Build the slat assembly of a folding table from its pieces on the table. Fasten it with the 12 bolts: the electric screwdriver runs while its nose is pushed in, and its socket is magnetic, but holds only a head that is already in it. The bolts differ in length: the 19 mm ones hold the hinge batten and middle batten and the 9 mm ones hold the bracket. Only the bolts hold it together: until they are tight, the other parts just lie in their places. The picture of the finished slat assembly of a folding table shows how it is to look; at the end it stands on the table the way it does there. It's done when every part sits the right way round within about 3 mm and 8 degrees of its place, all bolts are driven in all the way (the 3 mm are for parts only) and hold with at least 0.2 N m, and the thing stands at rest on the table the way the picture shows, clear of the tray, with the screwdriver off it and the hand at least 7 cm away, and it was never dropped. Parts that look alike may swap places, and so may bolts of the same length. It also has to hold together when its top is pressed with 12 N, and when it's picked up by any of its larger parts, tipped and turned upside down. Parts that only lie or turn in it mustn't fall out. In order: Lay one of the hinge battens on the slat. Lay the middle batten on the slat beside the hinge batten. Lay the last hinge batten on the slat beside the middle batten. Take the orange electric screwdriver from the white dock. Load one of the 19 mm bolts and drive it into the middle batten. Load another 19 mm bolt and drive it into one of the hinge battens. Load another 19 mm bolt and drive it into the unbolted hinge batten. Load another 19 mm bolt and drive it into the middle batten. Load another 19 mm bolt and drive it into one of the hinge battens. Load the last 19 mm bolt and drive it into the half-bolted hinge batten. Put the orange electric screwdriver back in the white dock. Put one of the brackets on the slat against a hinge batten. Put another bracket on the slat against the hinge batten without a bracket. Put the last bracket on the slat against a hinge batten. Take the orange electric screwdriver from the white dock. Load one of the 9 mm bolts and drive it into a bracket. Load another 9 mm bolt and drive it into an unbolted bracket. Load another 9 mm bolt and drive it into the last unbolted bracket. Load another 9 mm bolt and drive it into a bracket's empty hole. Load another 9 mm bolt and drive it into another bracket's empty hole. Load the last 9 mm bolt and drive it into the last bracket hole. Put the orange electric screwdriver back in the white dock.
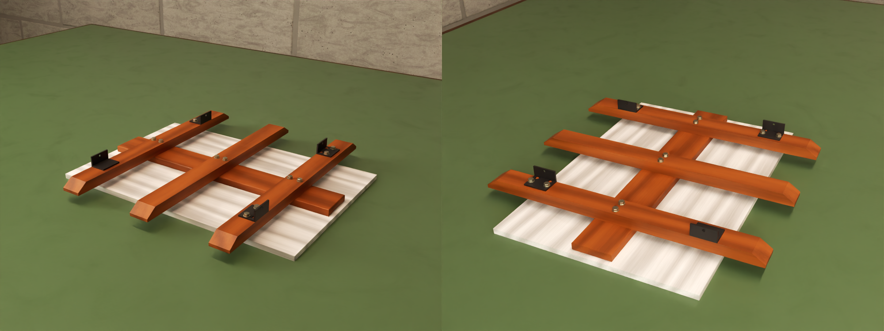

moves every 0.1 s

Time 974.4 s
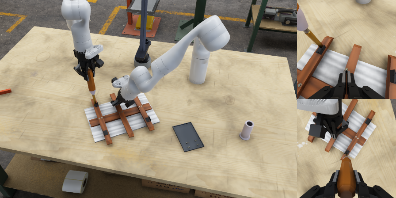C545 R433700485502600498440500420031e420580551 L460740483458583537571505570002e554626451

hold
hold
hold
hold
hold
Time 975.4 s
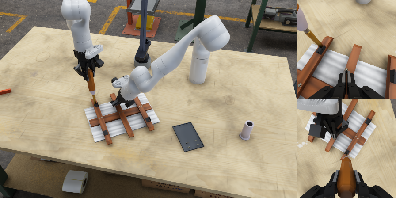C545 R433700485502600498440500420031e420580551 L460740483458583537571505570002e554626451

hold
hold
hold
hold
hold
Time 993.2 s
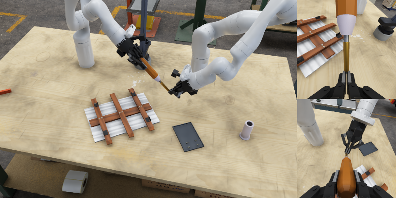C545 R495693497566574483485490402031e418578560 L527726487443574535538486591002e625615481

R500499501
R500499501
hold
R500500500
hold
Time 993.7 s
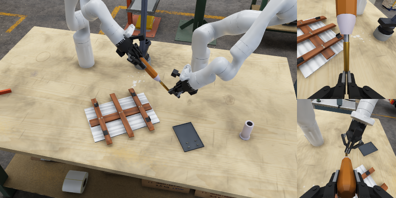C545 R494693498566573483485490402031e417578560 L527726487443574535538486591002e625615481

hold
hold
hold
hold
hold
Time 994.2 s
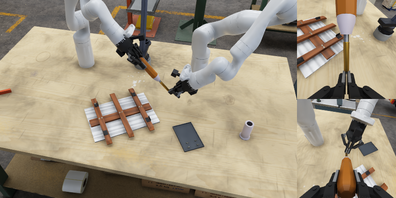C545 R494693497566573483485490402031e418578560 L527726487443574535538486591002e625615481

hold
hold
hold
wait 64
R500499500 L499500501500500500514
L499500501500500500503
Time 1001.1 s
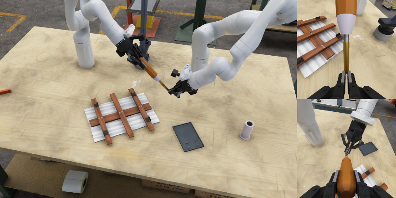C545 R494693498566573483485490402031e418578560 L527726487443574535538486591004e625615481

R500498500 L500500500
hold
L501500499
L502498498
R498498500 L505495495500500499500
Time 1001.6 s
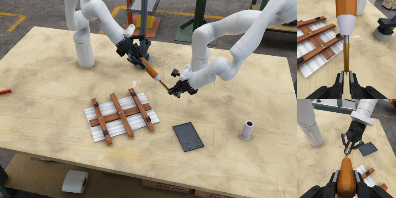C545 R494693497566573482485490402031e417578560 L527725487443574535539486591011e625615481

R497497501 L510490490500499498500
R495494501500500501500 L513486482500497495500
R493490503500500502500 L516486472500494491500
R490489503501500504500 L515490467499492488500
R491491503502500507500 L511496471499493489500
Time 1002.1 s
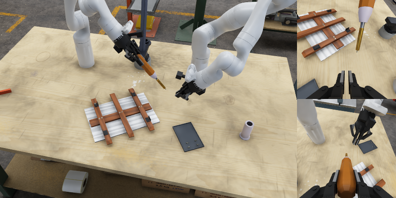C545 R490689499562577484486491401031e415577564 L534719474451582529527483595008e620605489

R493493502502500508500e501499509 L507500476499494490500
R494494503502500508500 L506501478499494491500
R494494503502500508500 L506501478498494491500
R494495502502500509500 L506503477498494490500
R494497503503500511500e509501501 L506504476498493490500
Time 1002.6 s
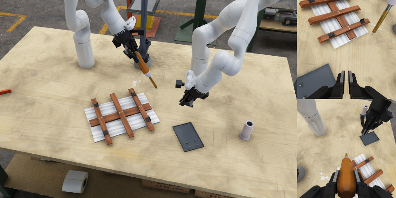C545 R487687500548587487487493401031e415577568 L537720462463590522513481597008e608599488

R494498503503500513500 L506505475498492490500
R494498504503500514500 L507505474497492490500
R492498505504500517500 L507508467496490487500
R489499506506500521500 L509513459495487485500
R490503505505500520500 L508517457494486484500
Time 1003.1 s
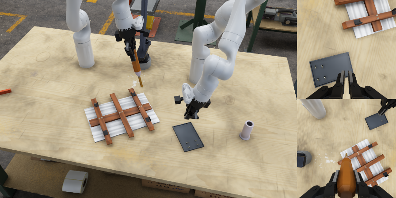C545 R482686503517598495488497401031e424578565 L541726444481597511489487599008e594597483

R492507505504500516500 L508520459493486484500
R495511504503499511500 L505523467493487486500
R497515502502499506500 L505526473493489488500
R499513501501500503500 L503526482494492491500
R499508501 L501522490496496495500
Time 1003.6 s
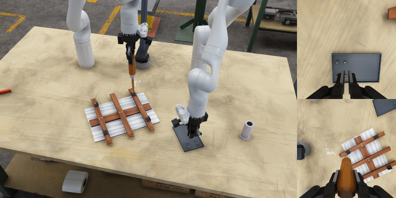C545 R480692504503600499489499401031e435581561 L544737429499600500469500595008e576600473

L501517497498498498500
R500501501 L500511500
L500506501
hold
hold
hold
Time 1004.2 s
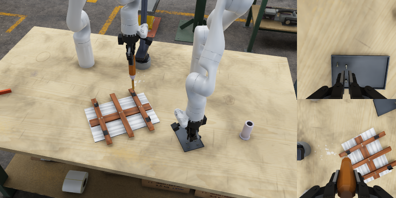C545 R480693504502600499489499401031e435581561 L544742429501600498468502595008e573602470

hold
hold
hold
hold
hold
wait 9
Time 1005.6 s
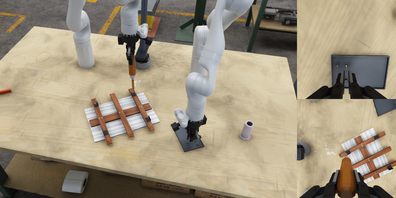C545 R480693504503600499489499401031e435581561 L544742429501600498468502595008e573602470

hold
hold
hold
hold
hold
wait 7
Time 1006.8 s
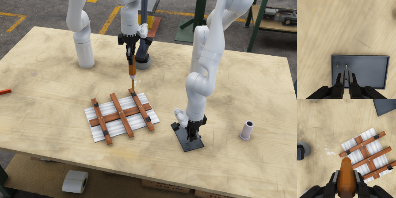C545 R480693504503600499489499401031e435581561 L544742429501600498468502595008e573602470

hold
hold
hold
hold
hold
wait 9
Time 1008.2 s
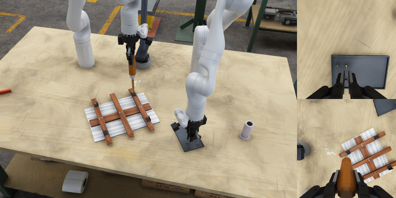C545 R480693504503600499489499401031e435581561 L544742429501600498468502595008e573602470

hold
hold
hold
hold
hold
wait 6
